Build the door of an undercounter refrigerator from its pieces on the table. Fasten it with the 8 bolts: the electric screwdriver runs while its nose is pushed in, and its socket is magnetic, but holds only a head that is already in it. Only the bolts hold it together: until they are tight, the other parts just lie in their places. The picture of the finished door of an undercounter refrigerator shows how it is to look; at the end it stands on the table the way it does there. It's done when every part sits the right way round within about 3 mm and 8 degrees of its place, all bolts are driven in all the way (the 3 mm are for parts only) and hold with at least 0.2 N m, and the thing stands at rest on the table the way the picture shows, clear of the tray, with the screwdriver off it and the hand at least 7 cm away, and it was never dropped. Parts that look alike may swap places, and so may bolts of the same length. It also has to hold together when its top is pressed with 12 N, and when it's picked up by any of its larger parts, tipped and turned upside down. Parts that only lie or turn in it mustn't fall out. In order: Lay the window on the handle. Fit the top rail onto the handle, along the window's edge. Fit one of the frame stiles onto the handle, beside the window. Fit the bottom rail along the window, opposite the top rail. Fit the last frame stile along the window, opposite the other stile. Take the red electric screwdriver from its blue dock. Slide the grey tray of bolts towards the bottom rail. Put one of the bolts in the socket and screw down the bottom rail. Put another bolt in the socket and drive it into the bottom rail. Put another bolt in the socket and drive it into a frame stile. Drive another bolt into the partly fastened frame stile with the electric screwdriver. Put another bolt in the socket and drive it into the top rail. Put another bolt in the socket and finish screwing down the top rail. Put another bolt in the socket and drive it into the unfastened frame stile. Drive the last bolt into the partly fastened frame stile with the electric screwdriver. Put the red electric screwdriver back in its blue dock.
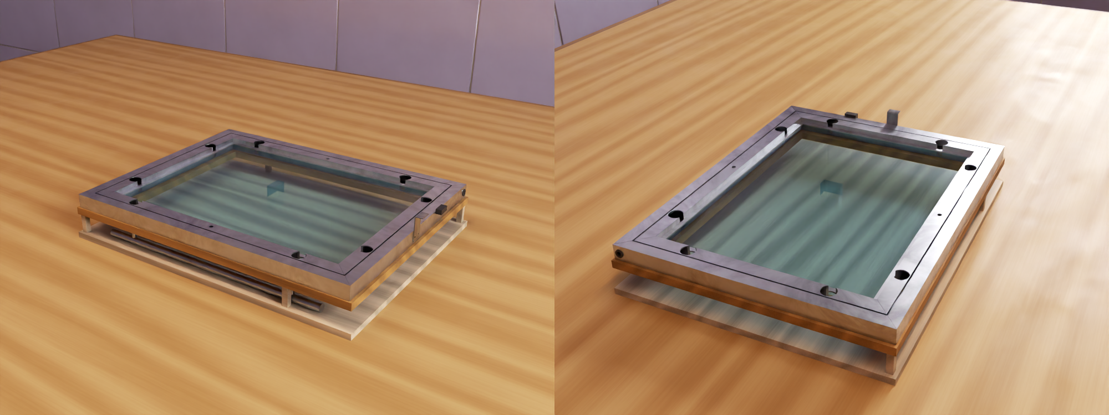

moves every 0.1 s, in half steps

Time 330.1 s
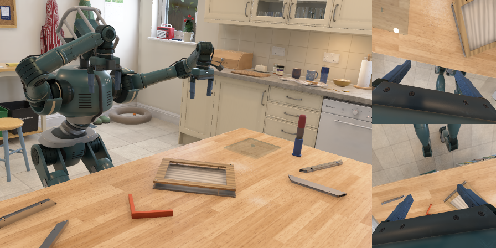C516 R422572599500600500566500575110e369551557 L520583657500600500434500425110e498561721

hold
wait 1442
R500490500 L500490500
R500476500e500476500 L500476500e500476500
R500458500e499456499 L500458500e501456501
R500448500e500444497 L500446500e501444501
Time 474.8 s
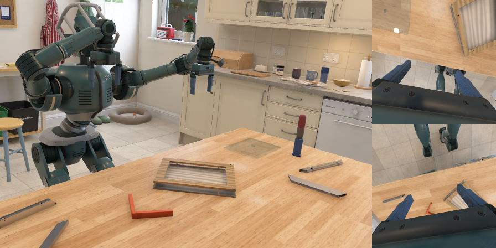C516 R422565599500600500566500575110e369546558 L520576657500600499434500425110e498556721

R500444500e500442497 L500444500e501440501
R500444500e502440496 L500444500e503440503
R500448500e502444496 L500448500e504446502
R500460500e502454493 L500458500e507458502
R500474500e503468492 L500474500e507472502
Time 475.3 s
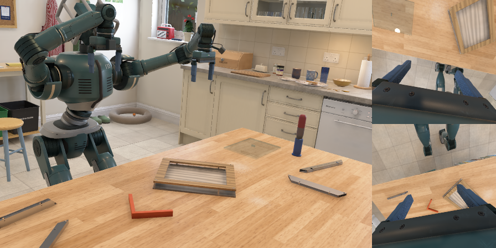C516 R422552599500600500566500575110e369533558 L520563657500600499434500425110e498542721

L500492500
hold
hold
R500498500
hold
hold
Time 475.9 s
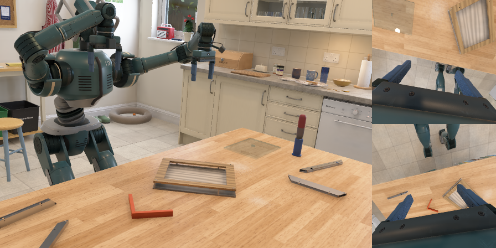C516 R422552599500600500566500575110e369531557 L520563657500600500434500425110e498541721

hold
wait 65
B505503494
B517509480
B532516464
B542521453
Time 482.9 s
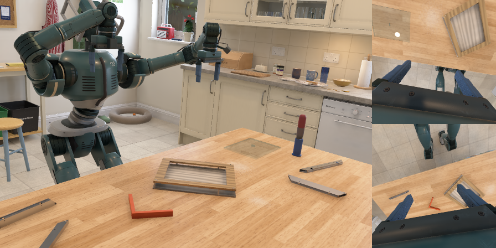C516 R426551593500600500572500570110e370531556 L528563644500600499429500430110e508541713

B543522452
B537519458
B524513472
B510505489
hold
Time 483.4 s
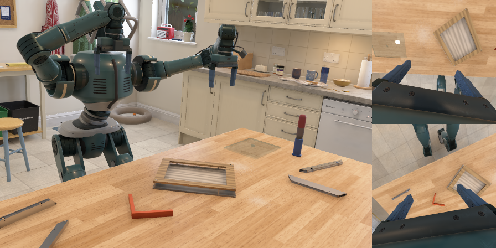C516 R432552584500600500579500562110e373531553 L539563624500600500422500438110e529541691

hold
hold
hold
hold
hold
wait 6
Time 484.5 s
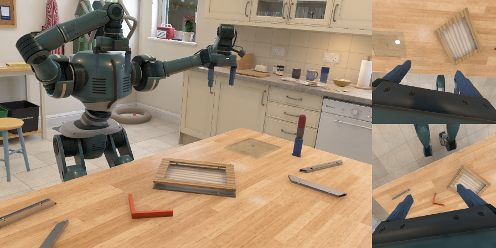C516 R432552585500600500578500562110e373531553 L538563625500600500422500438110e528541692

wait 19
L501500501500500500460
L505506506500500500460
L510514515500498500460e500500518
L521526527500498500460e498498534
L533538537500498500460e499502547
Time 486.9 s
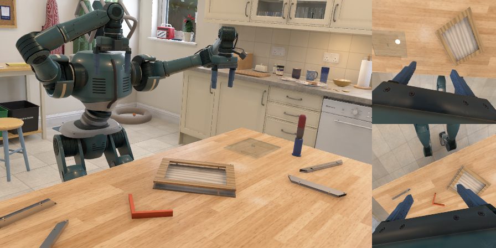C516 R432552584500600500578500562110e373531553 L541566628500600500422500437081e528541696

L544550549500496500460
L550556557500496500460
L550560560500496500465
L550560560500496500500
L549560558500496500500
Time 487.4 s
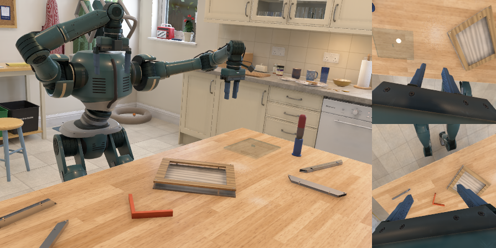C516 R432552584500600500578500562110e373531553 L553581642500600499424499435036e529549709

L548560557500494500500
L548558557
L549556558501496499500
L549558558500494500500
L547558560500494500500
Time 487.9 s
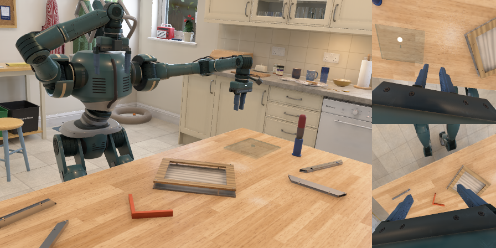C516 R432552584500600500578500562110e373531553 L566596657499600500427499431028e527557720

L549560561
L550560560500496500500
L552560558499494499500
L550558557500494497500
L550556557501496499500
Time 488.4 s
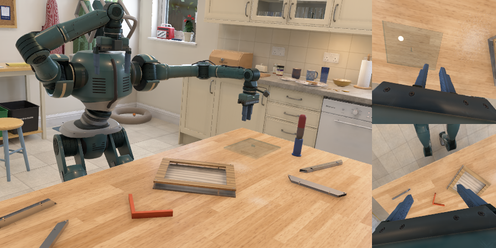C516 R432552585500600500578500562110e373531553 L579612673500600499431499428028e525561725

L549556555500496500500
L549558555500496500500
L548560557500496500500
L542560548500496497500
L535562536500496497500e508506482
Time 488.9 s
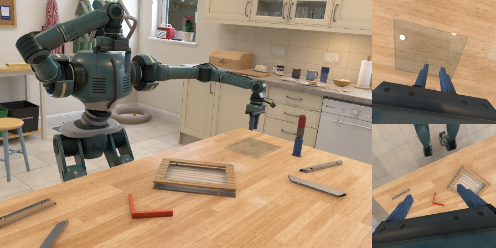C516 R432552585500600500578500562110e373531553 L592628687499600500433499426028e526564723

L521562521
L511560509
L504548504
L501530501
L499512501
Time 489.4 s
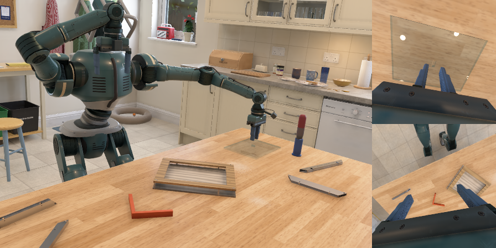C516 R432552584500600500578500562110e372530553 L595641690500600500434500425028e528567719

hold
L500500500
hold
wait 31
L500506500
L499514501
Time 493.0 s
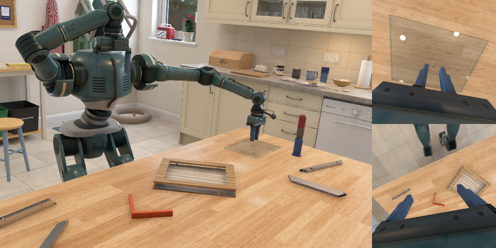C516 R432552585500600500578500562110e372530553 L595642690500600500434500425028e528567719

L501526501499500501500
L501534501500498503500
L500530500
L499522499500500500500
L500516500
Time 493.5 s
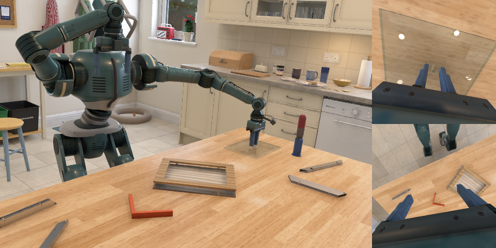C516 R432552584500600500578500562110e372530553 L595649691499600500434499425028e528570716

L500512500
hold
L500502500
L501500499500500500472
hold
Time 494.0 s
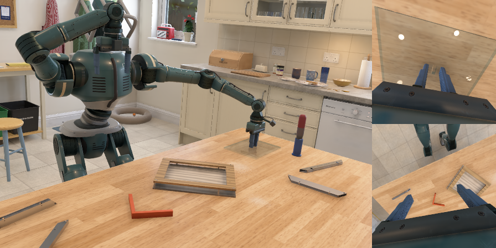C516 R432552585500600500578500562110e372530553 L595650691499600499434499425027e528571715

L500500500
hold
hold
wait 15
L500494500
L499484501
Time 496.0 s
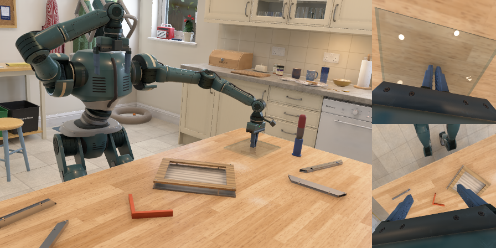C516 R432552584500600500578500562110e372530553 L595650691499600500434499425008e528571715

L499466499
L498442491
L487428477499504499500
L470438454500510500500
L454458434499516501500
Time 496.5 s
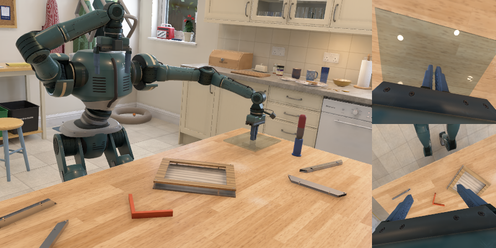C516 R432552585500600500578500562110e372530553 L592639686499600500432500427008e527566720

L445474423499520501500
L444482422499520501500
L440484420500520500500e502490493
L438486418500522500500
L440488417497522500500
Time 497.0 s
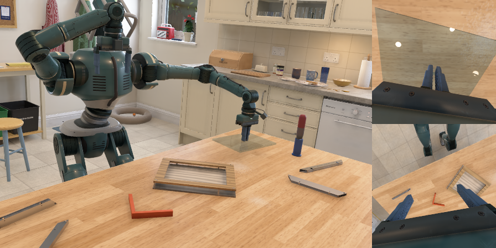C516 R432551585500600500578500562110e372530552 L577635665499600500420500441008e527565720

L441490419499520501500
L444484416500520500500e512494465
Re503506503 L444484416500522500500
L443486414500522500500e513492454
L440488417500520500500
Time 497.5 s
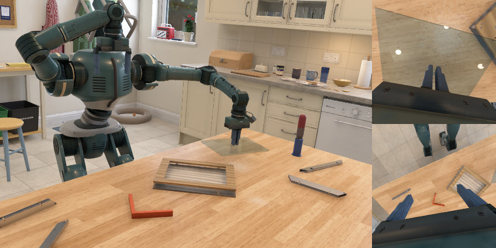C516 R432552584500600500578500562110e372530552 L562634644499600500410499457008e530565710

L440484417497520500500
L437488420499520501500e508496445
Re501506504 L438486418500520500500
L441486419500522500500e505492434
Re502512506 L441488421500522500500
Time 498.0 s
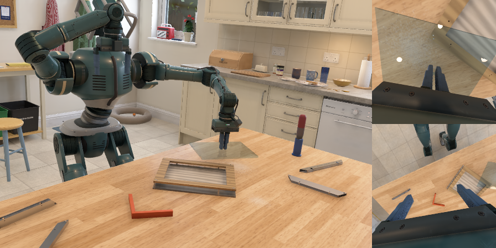C516 R432552584500600500578500562110e372530552 L545632622499600501403499475008e532564695

L443480417499520499500e499486426
L438488418500520500500
L443482412497520500500
L440490417500520500500e484498418
Re501506504 L443486417500520500500
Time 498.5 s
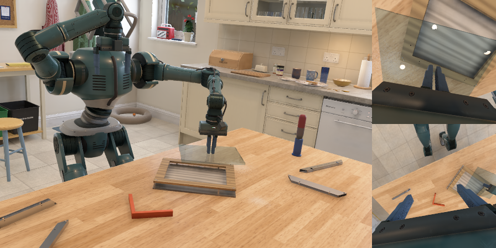C516 R432552584500600500578500562110e372529552 L530630600499600500400499493008e530563674

L442486420500520500500e475494421
Re502512509 L449498433500518500500
L462508448497514500500e479500449
Re501510507 L475532472500508500500
L490534485e491510481
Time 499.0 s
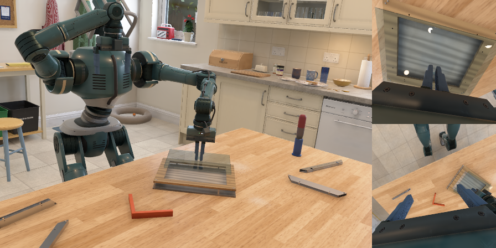C516 R432551584500600500578500562110e372529552 L518632584499600500400499508008e524565658

L493538498
L499522499
L497516503
hold
hold
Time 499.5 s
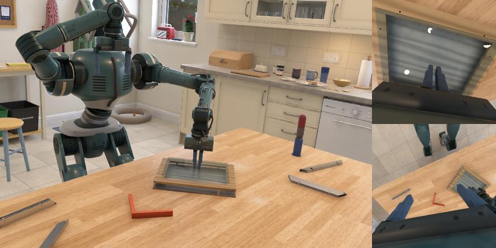C516 R432552584500600500578500562110e373530552 L517640583499600500400499508008e523568657

hold
hold
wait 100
L500496500500502500500
L500498500
L500500500
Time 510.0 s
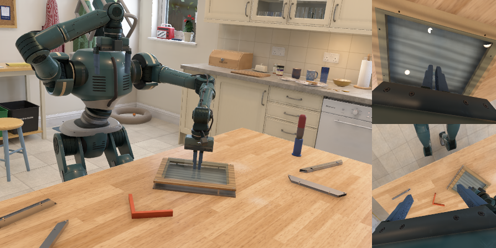C516 R432552584500600500578500562110e373530552 L518641584499600500400499508008e523569657

L500500500499500499500
L500500503
L500500503
L500500500
L499498499
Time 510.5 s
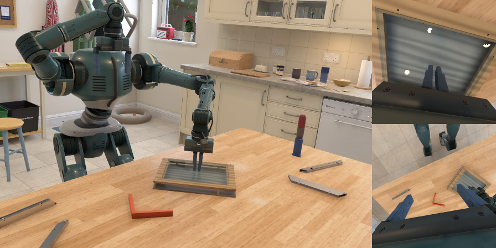C516 R432552584500600500578500562110e373530552 L518642584500600500400500508008e523569657

L499500499
L500494500500500500500
hold
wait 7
L497500500500500500515
L497500500500500500514
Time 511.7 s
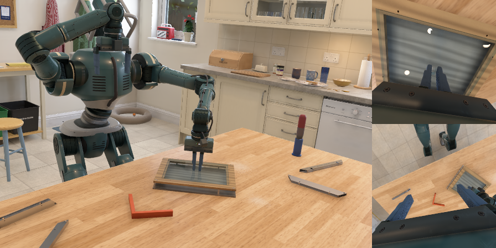C516 R432552585500600500578500562110e373530552 L517642583500600500400500508017e523569657

hold
hold
hold
hold
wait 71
R500500500500500500460
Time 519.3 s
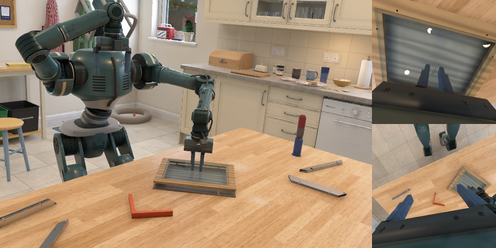C516 R432552585500600500578500562110e373530552 L517642584500600500400500509022e523570657

R498506494500502500460 L500496500
R494514487500506500460e480500499 L500494500
R486528475500514500460e458496497 L500486500
R478542463500520500460e439496498 L500478500
R472558450500526500460e426500498 L501470501
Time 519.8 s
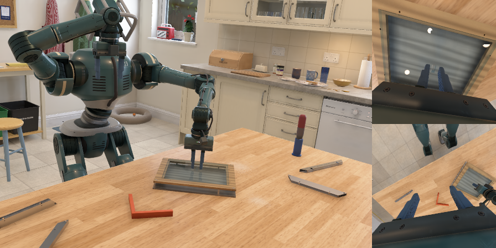C516 R429557580500600500584500555072e365530552 L517639584500600500400500509022e523568657

R467568441500530500462e425516497 L500466503
R466570437500532500500 L502462509
R467570436500532500500 L506462516
R469570434500532500500 L510470529
R469570434499532499500 L513478539
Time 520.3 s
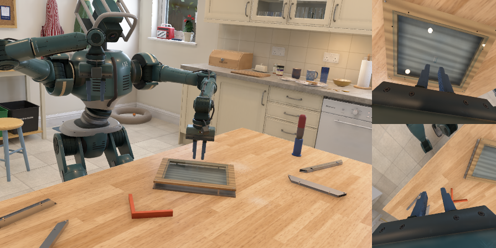C516 R420576563500600500596500529034e348539550 L518630587500600500400500508022e525564662

R466568437500532500500 L517484546
R466568437500532500500e453532504 L520490552
R467566436500532500500 L519494555
R468568437497532500500 L518494556
R468568437499532501500 L519492555
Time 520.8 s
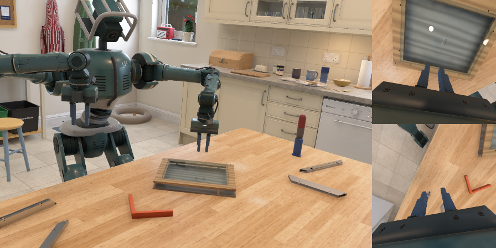C516 R411594546500600500600500500034e337548551 L523628601500600500400500508022e530562675

R467568436500532500500 L521490554
R469568434500532500500 L519492555500500500500
R469568434499532499500 L518492554e505490557
R468568437499532499500 L518492554
R467568436500534500500 L518494554
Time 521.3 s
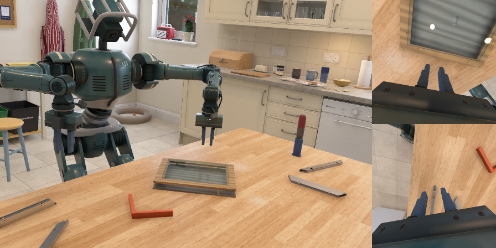C516 R403612529501600500596500470034e331556552 L528625615500600499400500509022e532561690

R468568437499532501500 L518494554
R467570436499532501500 L518492551
R469568444499528499500 L514492546
R476568455499524499500 L513492542
R486564469499516499500 L511494533
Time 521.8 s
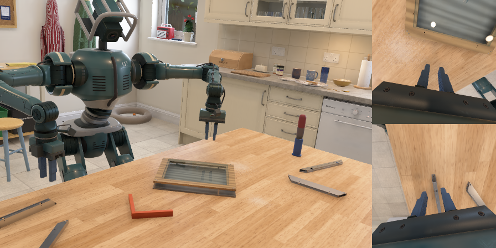C516 R394630514501600500584500446034e331562552 L533623628500600500400500509022e531561703

R495562483 L508496527500500500500
R499550493499502501500 L506498519
R500536500 L505498512
R499518501
hold
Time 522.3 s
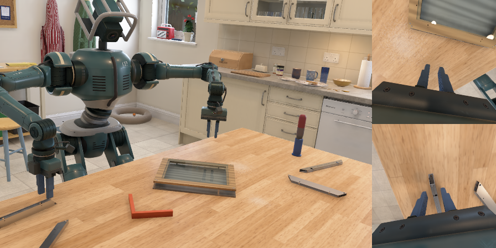C516 R394642512500600500582500443034e333565551 L534623632500600500400500509022e531561708

R500500500
hold
hold
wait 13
R499506501
R500514503501500499500
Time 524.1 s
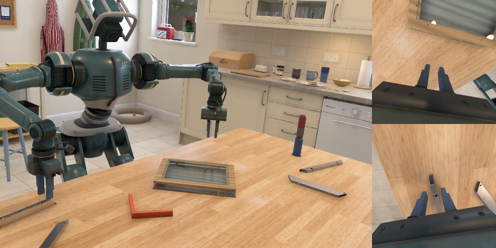C516 R394643513500600500582500443034e333565551 L534623632500600500400500509022e531561708

R501524501
R501530499
R500530500
R500524500
R500516500
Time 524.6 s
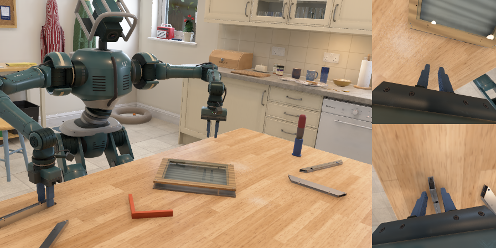C516 R394649513501600501582500443034e334568551 L534623632500600500400500509022e531561708

R500512500
hold
R500502500
hold
R500500500500500500466
hold
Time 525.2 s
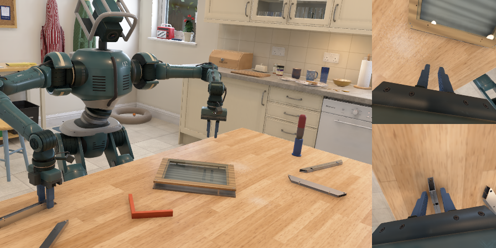C516 R394651513501600500582500443028e335568551 L534623632500600500400500509022e531561708

hold
hold
hold
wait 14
L500500500500500500524
R500494500 L497500497
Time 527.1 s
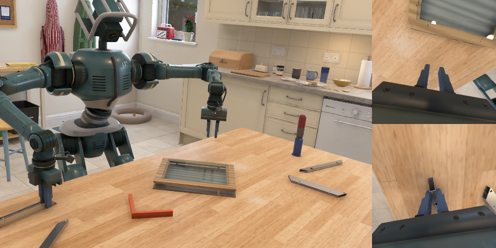C516 R394651513501600500582500443014e335568551 L534623632500600500400500509028e531561708

R500484500 L495500494499498501500
R503464500501502499500 L487496488497496503500
R507446502501504499500 L478494482494492505500
R521442508507510499500 L468492473491490508500
R542448517514518498500e523480490 L462490467491488511500
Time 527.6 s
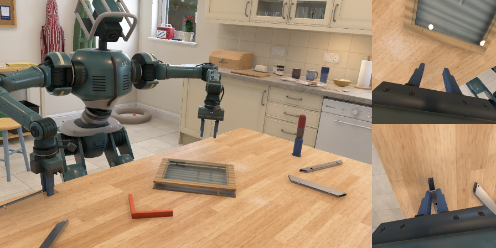C516 R397639514502600504579501439014e334565551 L529621627495600495400496503046e531561706

R557460525519524497500 L457486461489486512500
R562472528519528497500 L453484456488482511500
R563480529520530496500 L450484456487482512500
R565480528520530496500 L449486454488482513500e503494482
R568480528520530496500 L450484453486482515500
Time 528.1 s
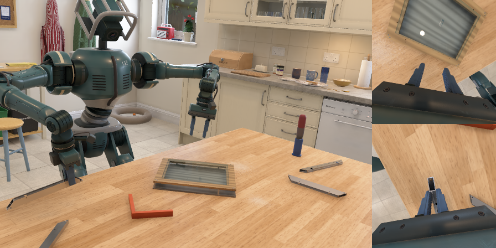C516 R414632521509597521561511421014e344564547 L516617616486597483402484488046e532560701

R569480527520530496500 L450482453486482515500
R568482528522530494500 L449484454487484512500
R568480525522530494500 L449486454487484512500
R568480525520530496500 L452486455487482512500
R568480528520530496500 L452484455486482515500e501496477
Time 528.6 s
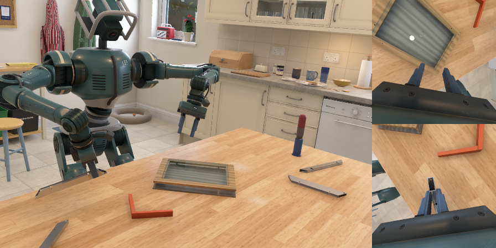C516 R432627528521591535538525411014e355565545 L503613604479593468408471475046e532561695

R566480527519530494500 L449484454486482515500
R565478525519530494500 L449484454487482512500
R566478527520530496500 L449484454487484512500
R569476527522530494500 L450482453485484513500
R571478525522530494500 L452484455486482515500e499498469
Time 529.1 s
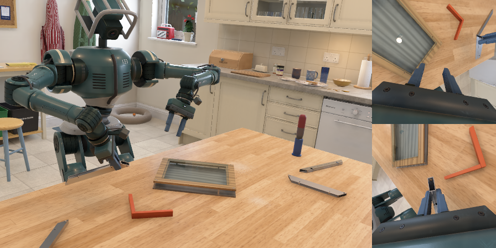C516 R450621535536583543514541410014e363566545 L489609592474585454417456466046e532561688

R569480524520530496500 L452484455488482513500
R569480524520530496500 L455484455487482512500
R568478525520530496500 L452484455487482512500
R567478524520530496500 L453488456488484513500
R567478521520530496500 L457494455489486512500e493504458
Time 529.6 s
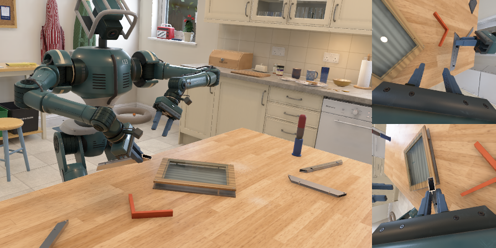C516 R468616541551573546492557418014e370568545 L477605580473576441429443459046e531562678

R567480521522530494500e524500500 L466506458491490508500
R568480523522530494500 L471516461494494505500e490510461
R564478521519528494500 L479520468497496503500
R557478519517526495500 L487520474
R543486513513520497500 L493522483
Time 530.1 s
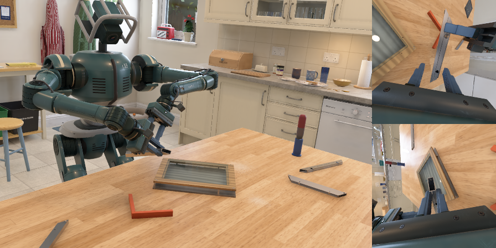C516 R484611546566562543476571434014e376569546 L471610571473573437433439458046e528564668

R529494509509512498500 L497516487
R514498504504506499500 L498508491
hold
R500500500
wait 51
L497504497
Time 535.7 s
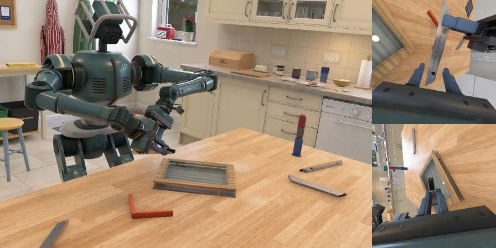C516 R487610547568560542474573437014e378569546 L470611570473573437433439458046e527565666

L496510493
L492520485
L490524480500498500500
L490522482
L494518487
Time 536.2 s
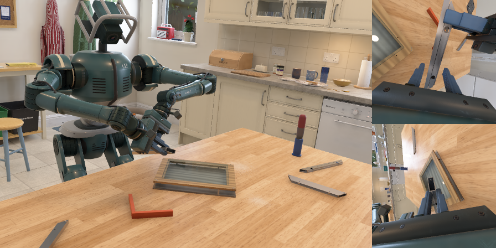C516 R487610547568560542474573437014e378569546 L468616566474573437433439457046e526568662

L498512491
L499508493
L499504496
L499502499
hold
hold
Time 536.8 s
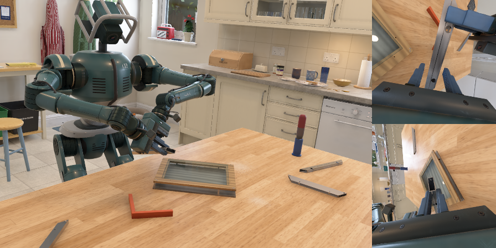C516 R487610547568560542474573437014e378569546 L468618565474573437433439457046e525569660

hold
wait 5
L500500500501500499460
L501500501501500499460
L500500500500500500460
hold
